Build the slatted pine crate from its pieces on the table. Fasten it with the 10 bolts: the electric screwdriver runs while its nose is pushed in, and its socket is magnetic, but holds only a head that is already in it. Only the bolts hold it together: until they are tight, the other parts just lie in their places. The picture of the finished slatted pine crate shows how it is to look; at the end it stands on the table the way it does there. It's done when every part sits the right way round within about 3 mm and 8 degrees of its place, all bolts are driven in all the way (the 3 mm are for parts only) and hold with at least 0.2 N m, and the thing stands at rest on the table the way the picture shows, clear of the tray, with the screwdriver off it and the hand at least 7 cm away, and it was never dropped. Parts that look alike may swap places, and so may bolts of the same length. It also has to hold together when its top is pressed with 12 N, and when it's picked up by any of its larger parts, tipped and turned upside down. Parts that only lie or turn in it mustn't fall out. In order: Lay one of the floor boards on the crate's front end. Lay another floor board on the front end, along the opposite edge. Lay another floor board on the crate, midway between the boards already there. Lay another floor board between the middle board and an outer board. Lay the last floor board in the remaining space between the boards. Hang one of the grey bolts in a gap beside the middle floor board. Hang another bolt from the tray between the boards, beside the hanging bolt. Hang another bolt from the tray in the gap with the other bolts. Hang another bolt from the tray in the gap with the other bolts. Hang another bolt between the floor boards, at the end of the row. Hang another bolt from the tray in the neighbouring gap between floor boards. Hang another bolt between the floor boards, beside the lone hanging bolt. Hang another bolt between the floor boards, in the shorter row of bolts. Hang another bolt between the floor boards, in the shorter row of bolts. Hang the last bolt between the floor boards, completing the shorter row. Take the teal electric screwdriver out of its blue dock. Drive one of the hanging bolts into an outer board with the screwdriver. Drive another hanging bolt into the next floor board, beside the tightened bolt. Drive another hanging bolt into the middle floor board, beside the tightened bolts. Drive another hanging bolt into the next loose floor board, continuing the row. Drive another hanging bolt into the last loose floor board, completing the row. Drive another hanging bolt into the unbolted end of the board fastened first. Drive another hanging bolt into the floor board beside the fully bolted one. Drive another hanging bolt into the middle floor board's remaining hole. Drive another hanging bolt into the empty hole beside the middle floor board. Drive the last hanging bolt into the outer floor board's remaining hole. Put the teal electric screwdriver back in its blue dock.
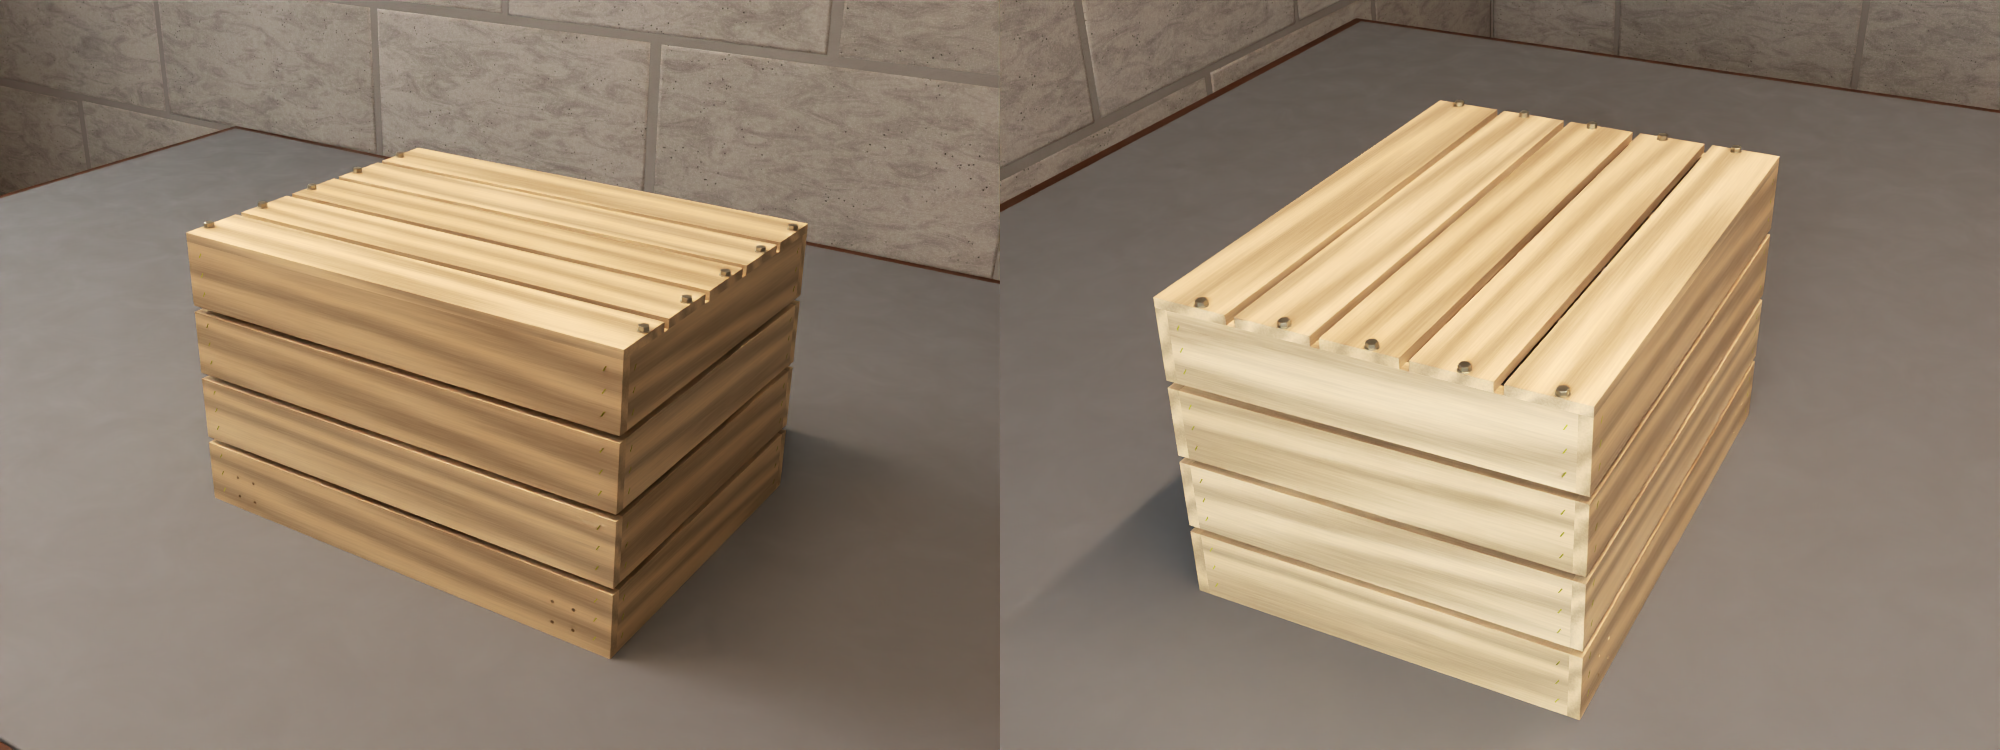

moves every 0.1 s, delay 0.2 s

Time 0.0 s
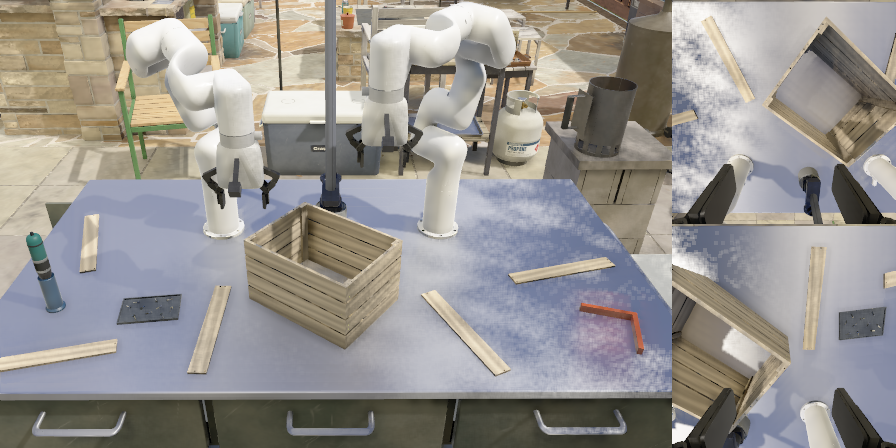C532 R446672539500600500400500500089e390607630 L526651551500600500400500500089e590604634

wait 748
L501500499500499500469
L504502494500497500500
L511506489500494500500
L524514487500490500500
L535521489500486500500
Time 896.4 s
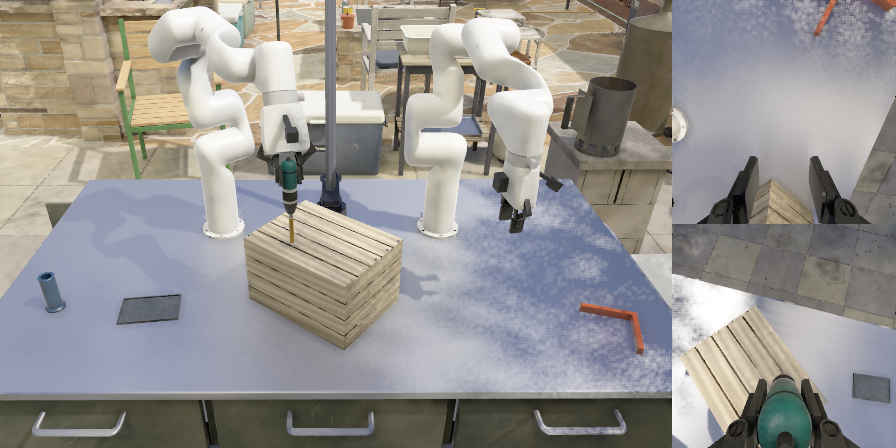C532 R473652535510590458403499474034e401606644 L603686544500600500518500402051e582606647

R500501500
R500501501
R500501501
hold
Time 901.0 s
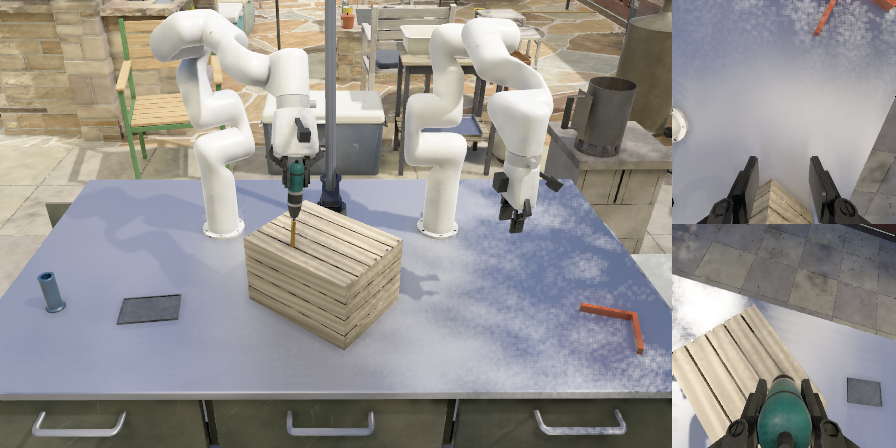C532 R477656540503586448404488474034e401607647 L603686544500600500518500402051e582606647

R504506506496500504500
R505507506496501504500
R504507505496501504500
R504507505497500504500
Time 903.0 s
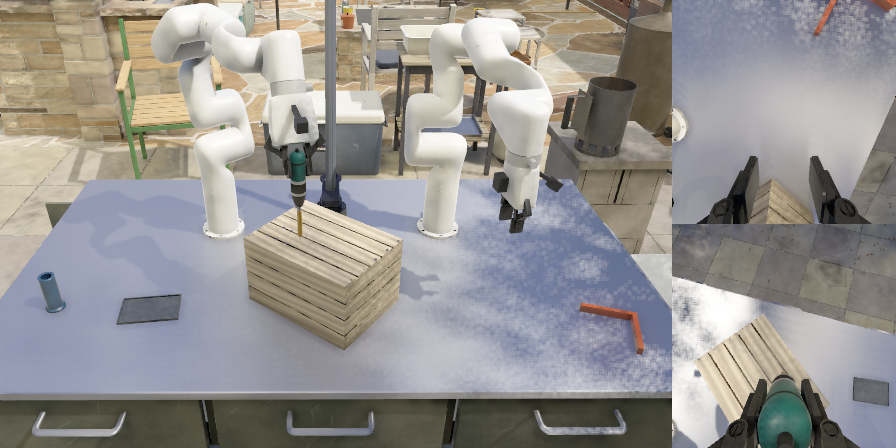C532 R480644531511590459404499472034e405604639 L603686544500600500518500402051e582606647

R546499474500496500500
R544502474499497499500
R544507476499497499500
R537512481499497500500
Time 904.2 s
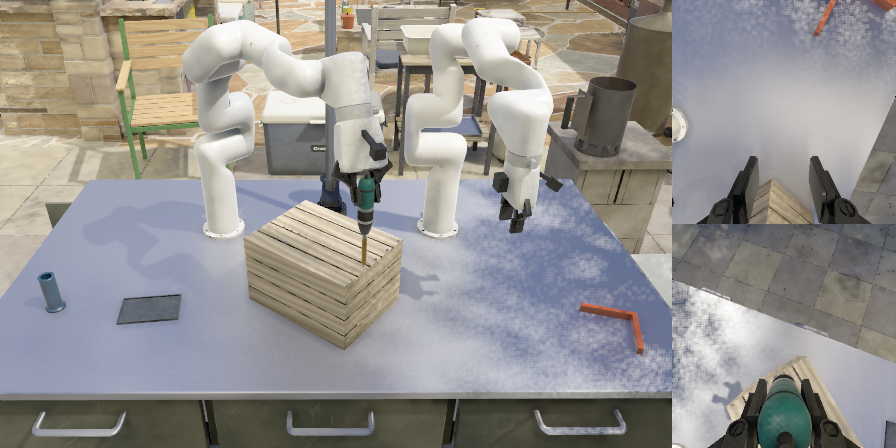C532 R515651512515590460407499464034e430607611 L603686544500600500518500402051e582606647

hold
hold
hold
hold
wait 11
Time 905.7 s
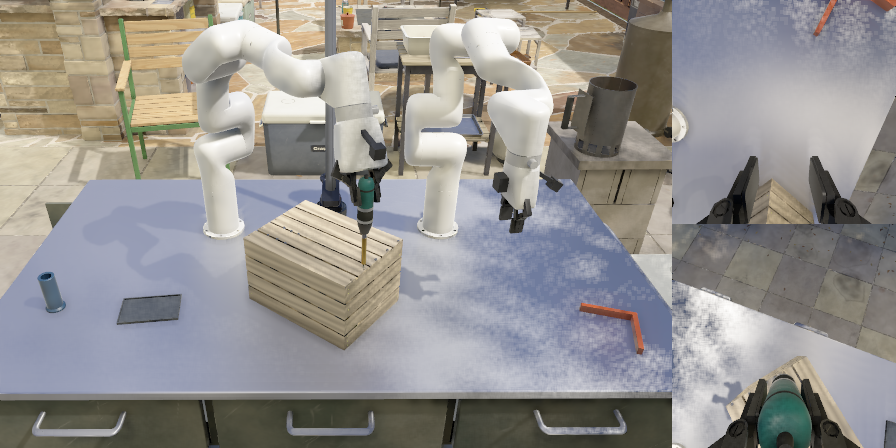C532 R515651512515590460407499464034e430607611 L603686544500600500518500402051e582606647

hold
hold
hold
hold
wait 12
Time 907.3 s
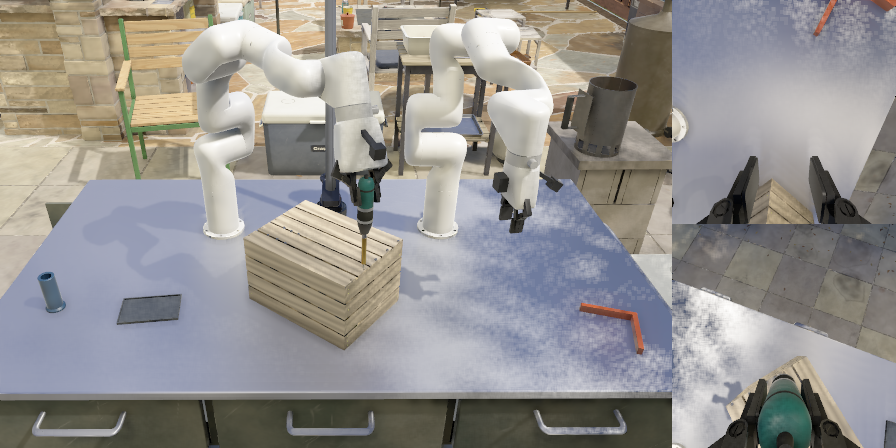C532 R515651512515590460407499464034e430607611 L603686544500600500518500402051e582606647

hold
hold
hold
hold
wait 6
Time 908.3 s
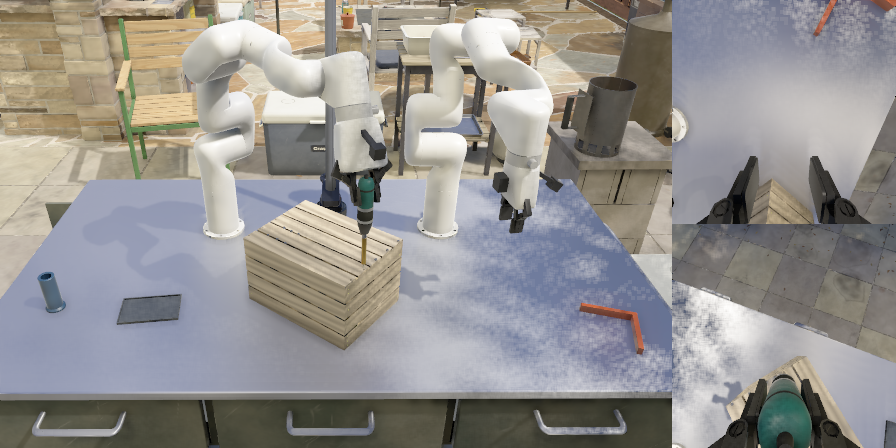C532 R515651512515590460407499464034e430607611 L603686544500600500518500402051e582606647

hold
hold
hold
hold
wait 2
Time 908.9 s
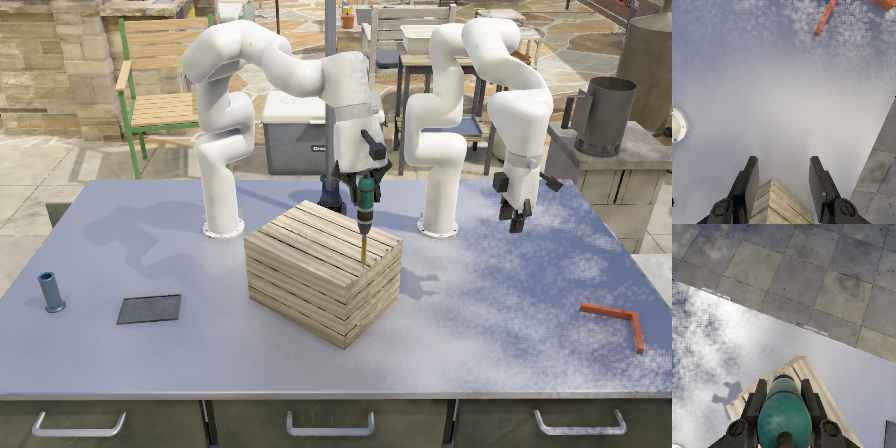C532 R515651512515590460407499464034e430607611 L603686544500600500518500402051e582606647

hold
hold
hold
hold
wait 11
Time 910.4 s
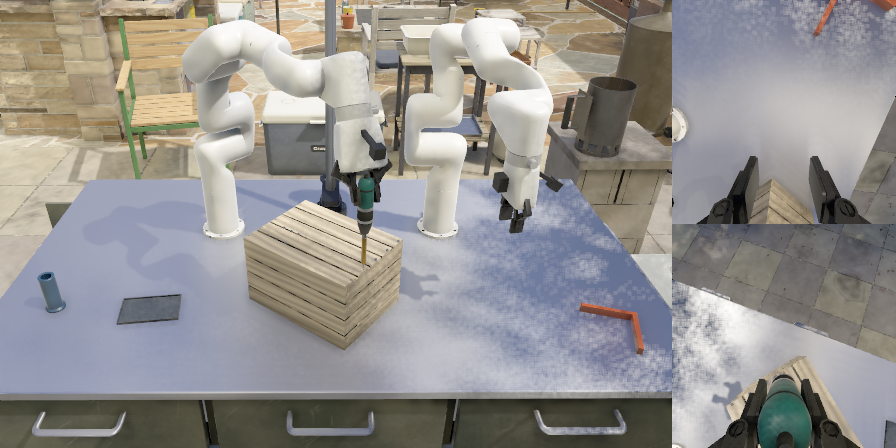C532 R515651512515590460407499464034e430607611 L603686544500600500518500402051e582606647

hold
hold
hold
hold
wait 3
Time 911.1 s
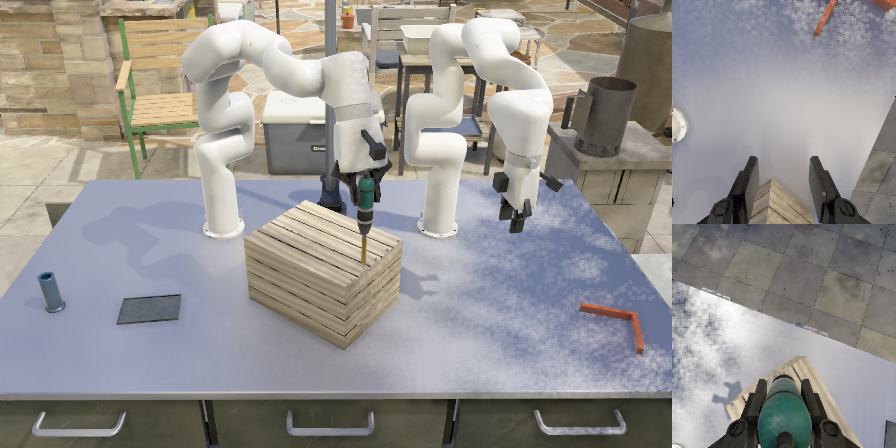C532 R515651512515590460407499464034e430607611 L603686544500600500518500402051e582606647

hold
hold
hold
hold
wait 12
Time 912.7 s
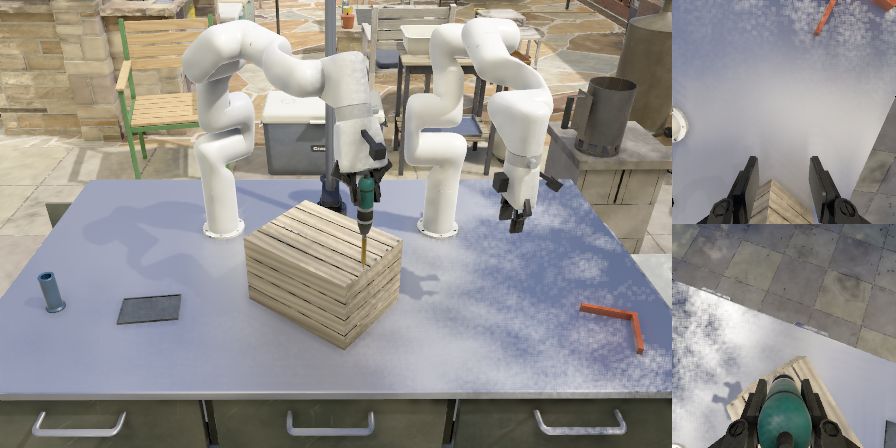C532 R515651512515590460407499464034e430607611 L603686544500600500518500402051e582606647

hold
R500501501
R500502501
R500502501
R500500500
R500500500
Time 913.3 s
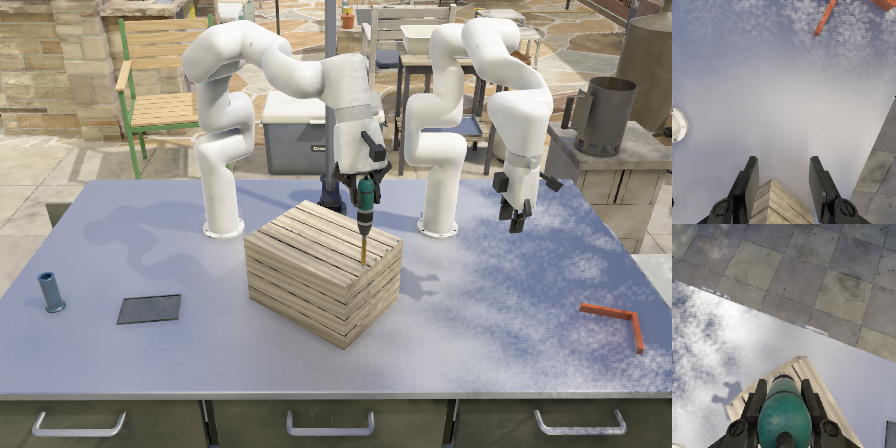C532 R515652512515590460407499464034e430607611 L603686544500600500518500402051e582606647

R500500499
R500500499
R501500499
R501500500
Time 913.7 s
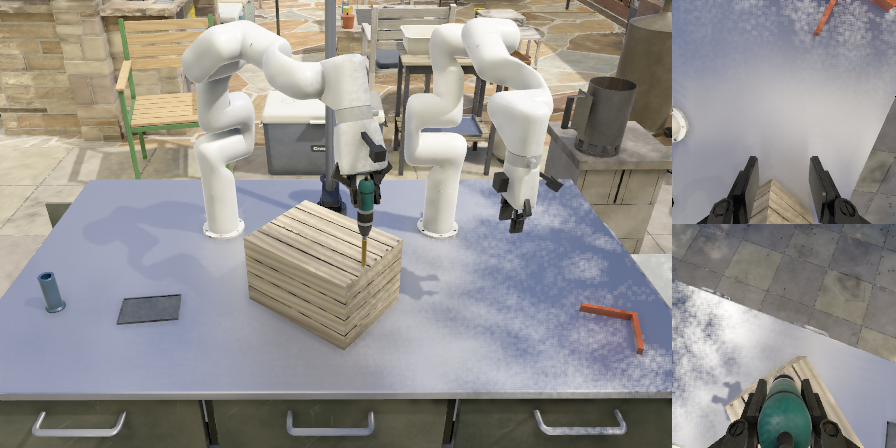C532 R515652512515590460407499464034e430607611 L603686544500600500518500402051e582606647

R501500502
R500501503
R499501502
R498501500
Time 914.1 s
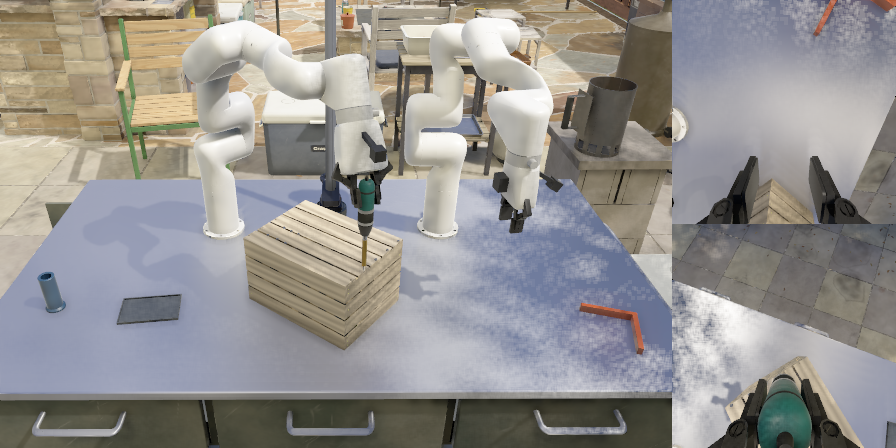C532 R515652512515590459407499464034e430607611 L603686544500600500518500402051e582606647

hold
R500498499
R501499499
hold
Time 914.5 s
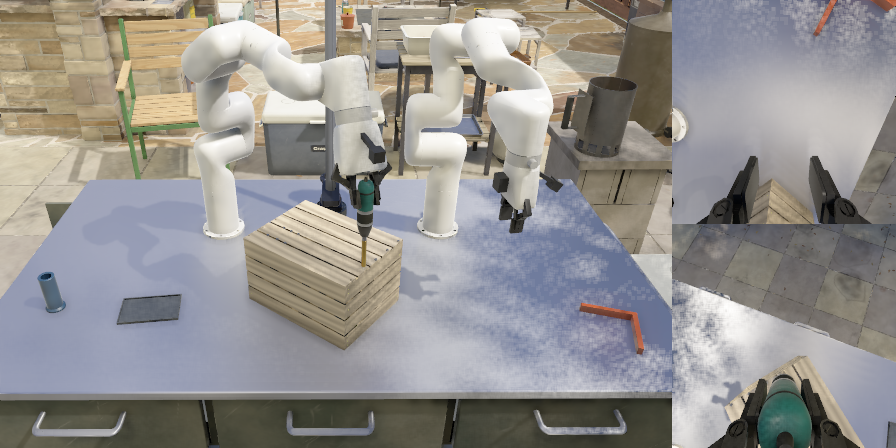C532 R515652512515590460407499464034e429607611 L603686544500600500518500402051e582606647

R501499500
hold
hold
hold
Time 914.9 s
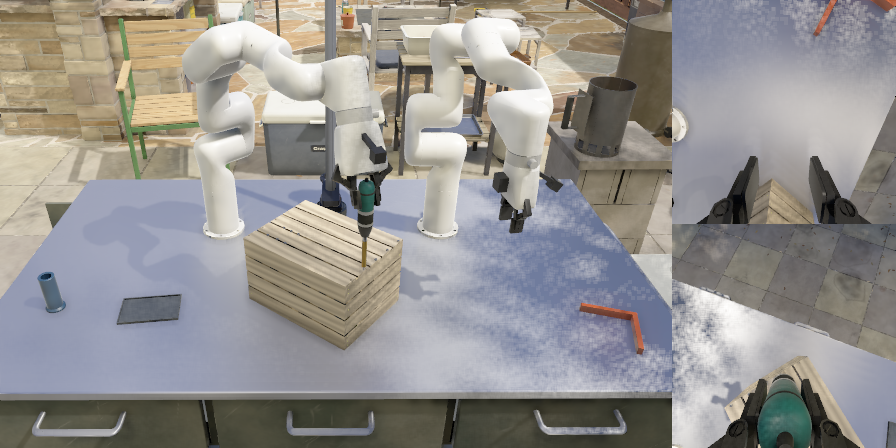C532 R515653512515590460407499464034e430607611 L603686544500600500518500402051e582606647

hold
hold
hold
hold
hold
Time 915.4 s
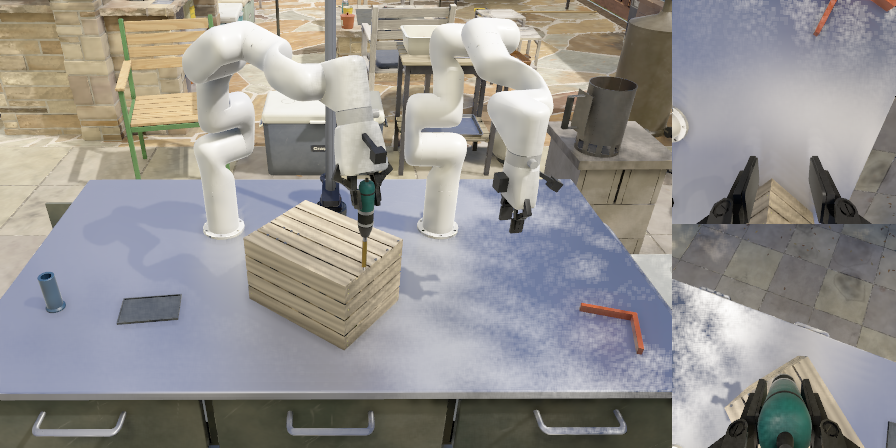C532 R515653512515590460407499464034e430607611 L603686544500600500518500402051e582606647

hold
hold
hold
hold
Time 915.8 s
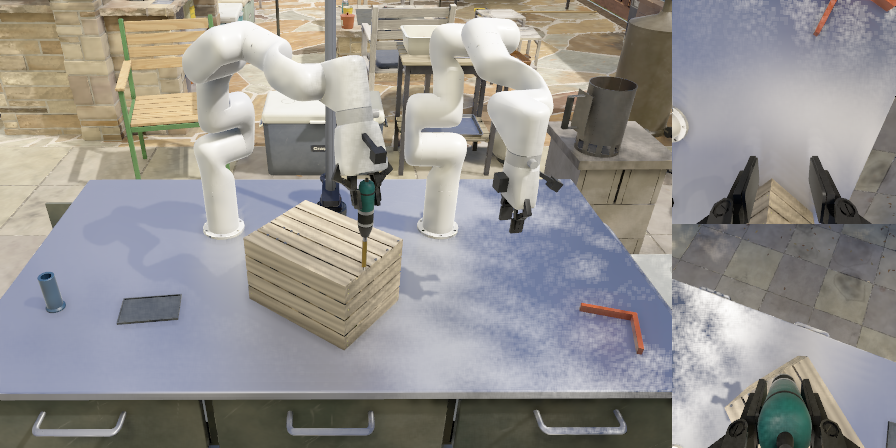C532 R515653512515590460407499464034e430607611 L603686544500600500518500402051e582606647

hold
hold
hold
hold
hold
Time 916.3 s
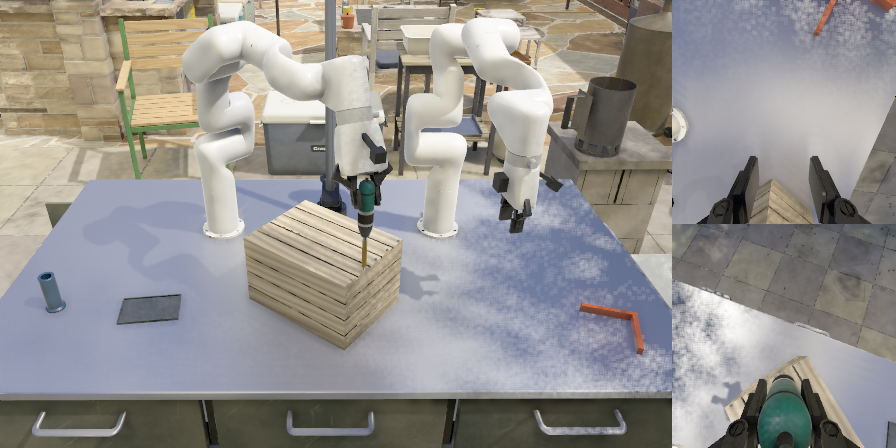C532 R515653512515590460407499464034e430607611 L603686544500600500518500402051e582606647

hold
hold
hold
hold
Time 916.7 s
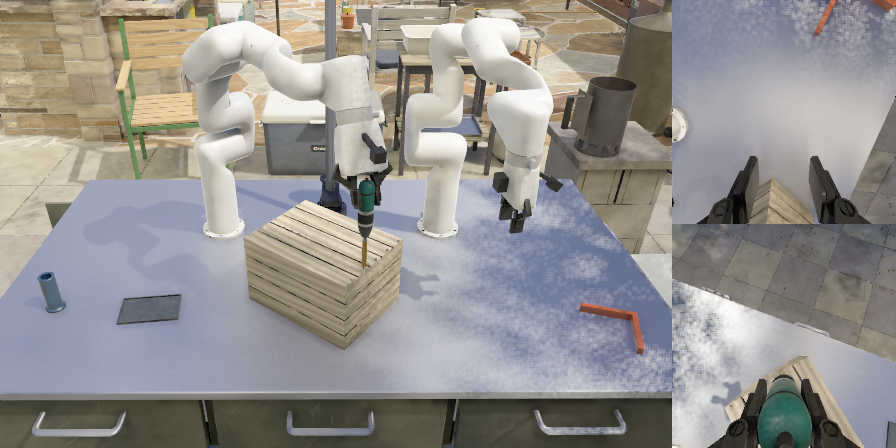C532 R515653512515590460407499464034e430607611 L603686544500600500518500402051e582606647

hold
hold
hold
hold
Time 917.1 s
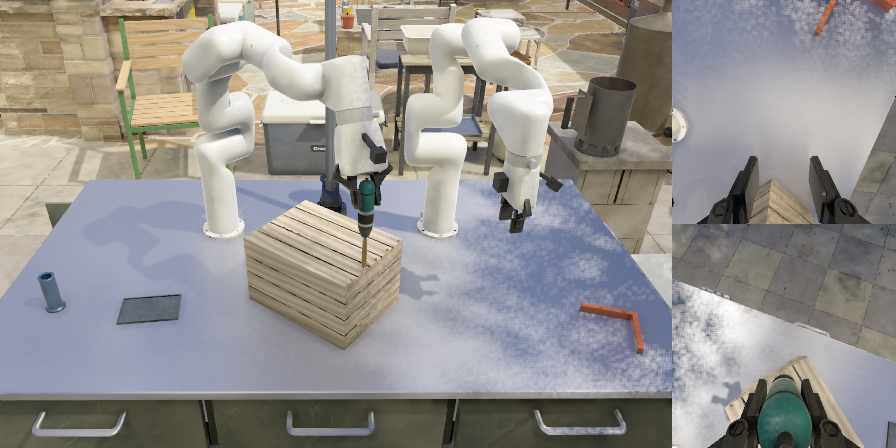C532 R515653512515590460407499464034e430607611 L603686544500600500518500402051e582606647

hold
hold
hold
hold
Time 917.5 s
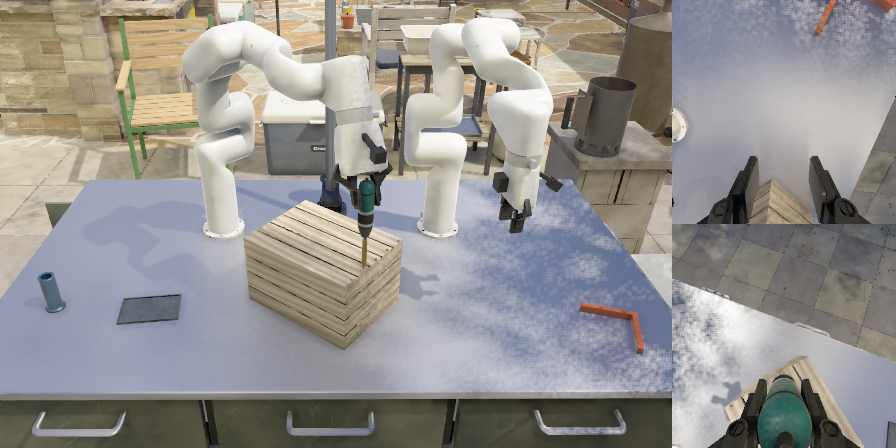C532 R515653512515590460407499464034e430607611 L603686544500600500518500402051e582606647

hold
hold
hold
hold
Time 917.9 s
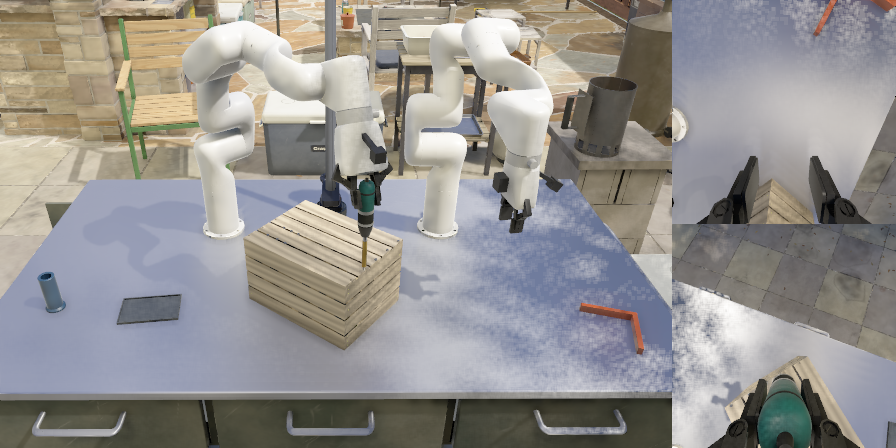C532 R515653512515590460407499464034e430607611 L603686544500600500518500402051e582606647

hold
hold
hold
hold
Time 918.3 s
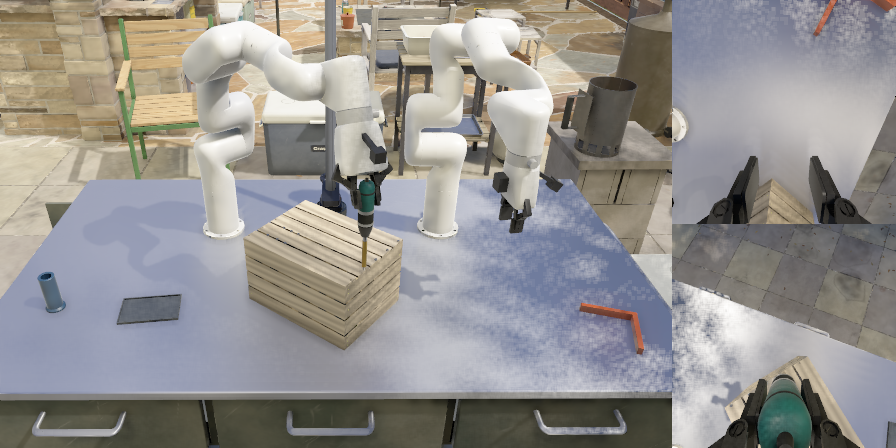C532 R515653512515590460407499464034e430607611 L603686544500600500518500402051e582606647

hold
hold
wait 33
R500501501
R500503501
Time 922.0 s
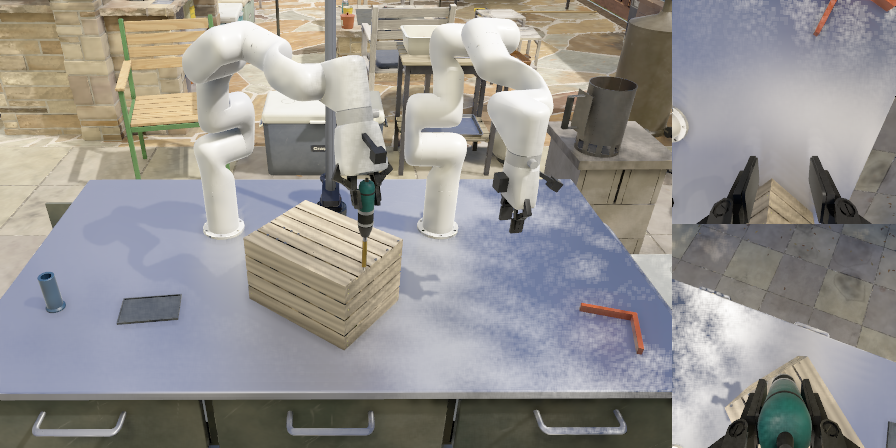C532 R515653512515590460407499464034e430607611 L603686544500600500518500402051e582606647

R500504501
R500504500
R500506500
R500508500
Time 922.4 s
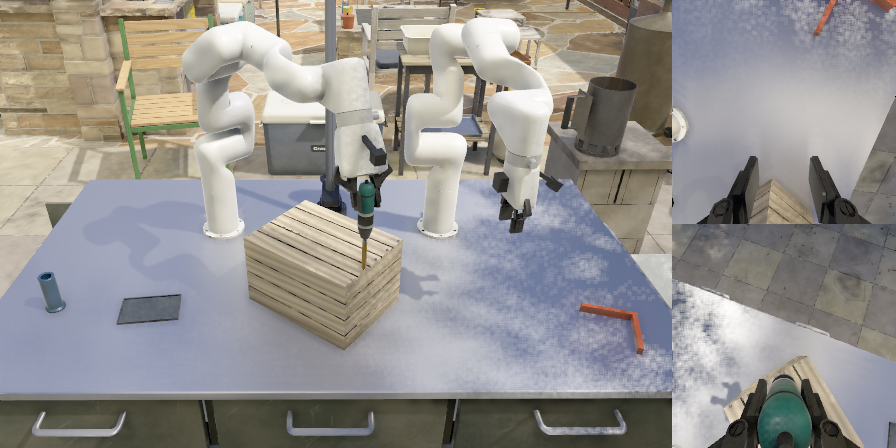C532 R515654512515590459407499464034e430607611 L603686544500600500518500402051e582606647

R500509500
hold
R500508500
hold
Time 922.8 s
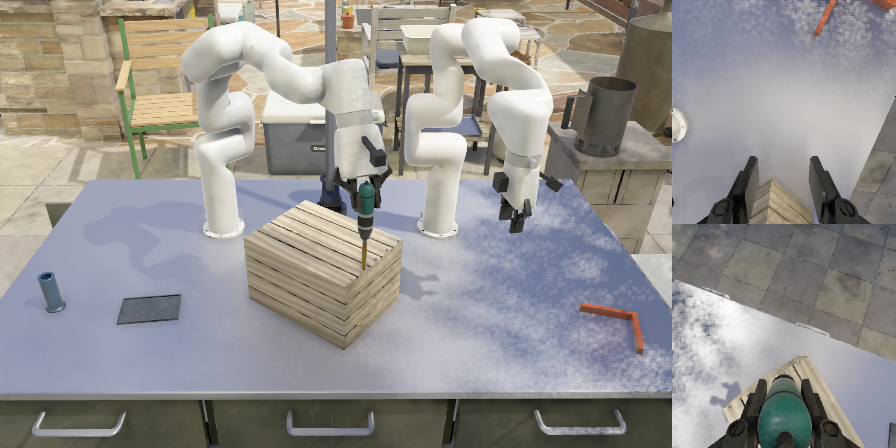C532 R515654512515590459407499464034e429607611 L603686544500600500518500402051e582606647

hold
hold
hold
hold
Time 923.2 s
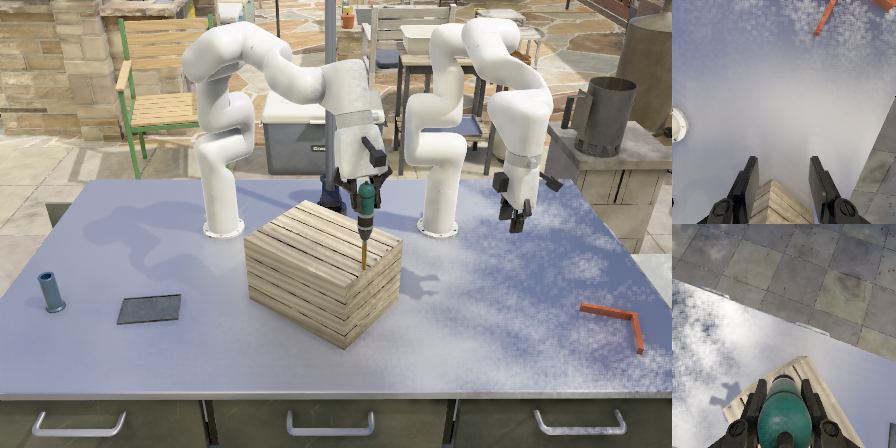C532 R515655512515590459407499464034e429607611 L603686544500600500518500402051e582606647

R501508500
hold
hold
hold
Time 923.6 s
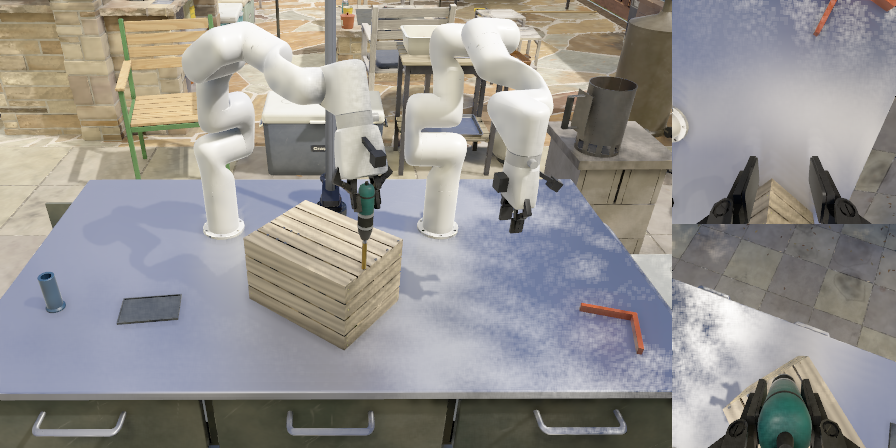C532 R515655512515590459407499464034e429607611 L603686544500600500518500402051e582606647

R500507500
hold
hold
R500507500
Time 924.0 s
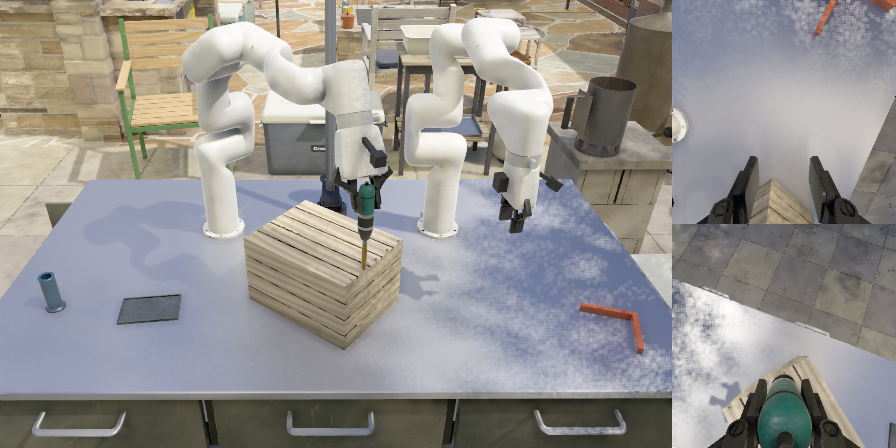C532 R515655512515590459407499464034e430607611 L603686544500600500518500402051e582606647

hold
hold
R500508500
hold
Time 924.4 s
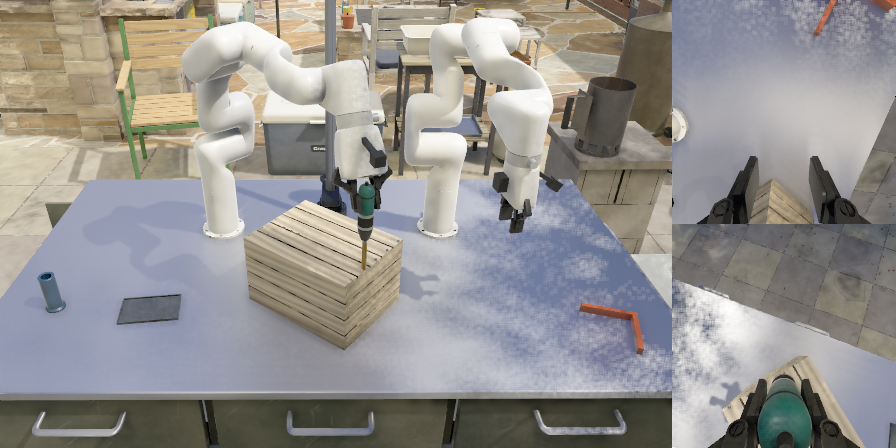C532 R515655512515590459407499464034e429607611 L603686544500600500518500402051e582606647

hold
R500508500
hold
R500508500
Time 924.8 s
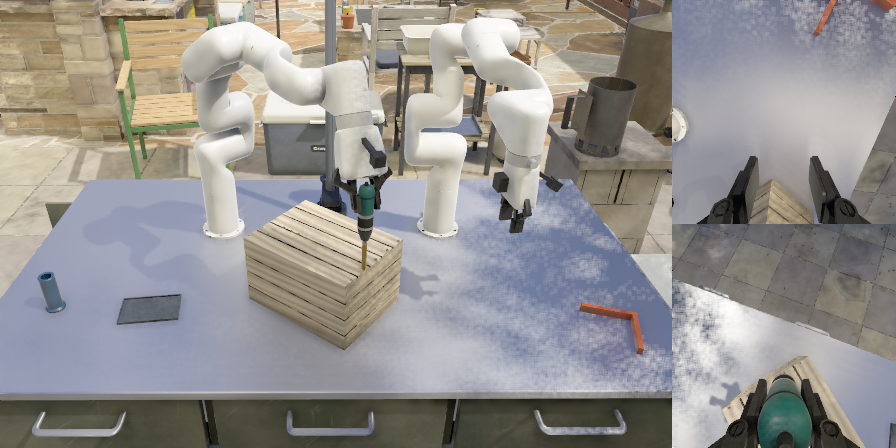C532 R515655512515590459407499464034e429607611 L603686544500600500518500402051e582606647

hold
hold
hold
R501508499
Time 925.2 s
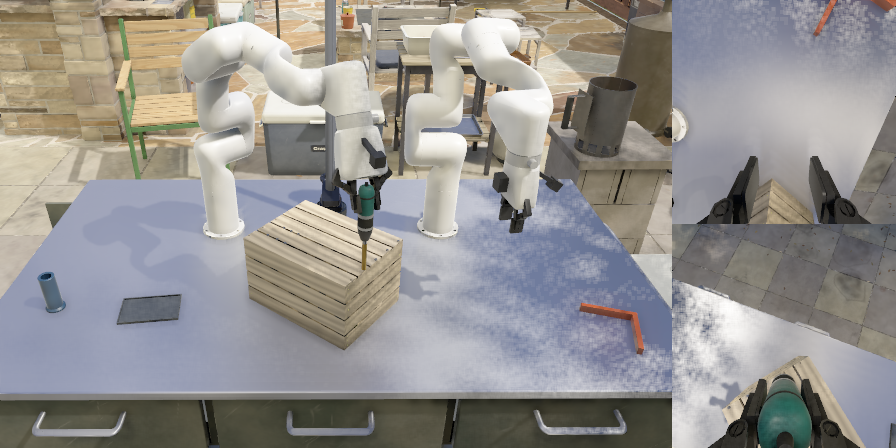C532 R515655512515590459407499464034e429607611 L603686544500600500518500402051e582606647

hold
hold
hold
hold
